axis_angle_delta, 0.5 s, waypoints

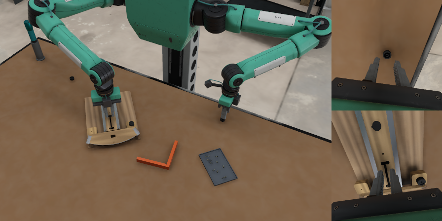R 560 7 82, 2 2 -100, -65 76 0, 14. L 301 423 50, 1 0 -100, -100 0 -1, 32. Base. Camera 1224 630 1034, -60 -33 -73, -47 88 0

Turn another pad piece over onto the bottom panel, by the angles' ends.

right position: 0.0 0.1 0.2; rotation: 0.95 -0.30 0.09 0.1
left position: 0.1 -0.5 -3.3; gripper: 3.3
base: 0.0 0.0 0.0
